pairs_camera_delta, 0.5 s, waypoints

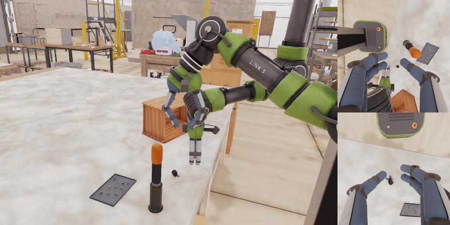R 95 168 898, 0 96 28, -7 27 -96, 29, tips 0 -24 146, 12 22 146, -12 22 147. L 42 26 659, 1 96 29, -99 -3 14, 26, tips 0 22 145, 12 -21 146, -12 -21 147. Base. Camera 565, 4 -93 -35

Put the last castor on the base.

R: position x=-69 y=+23 z=+21 rotation rx=+0.1 ry=+0.0 rz=+0.0 grip=+1 thumb thumb_x=+0 thumb_y=+1 thumb_z=+0 index index_x=+0 index_y=-1 index_z=+0 middle middle_x=+0 middle_y=+0 middle_z=+0 | L: position x=-1 y=+0 z=+0 rotation rx=+0.0 ry=+0.0 rz=-0.1 grip=+1 thumb thumb_x=+0 thumb_y=+0 thumb_z=+0 index index_x=+0 index_y=+1 index_z=+0 middle middle_x=+0 middle_y=+0 middle_z=+0 | base forward=+0 left=+0 turn_left=+0.0
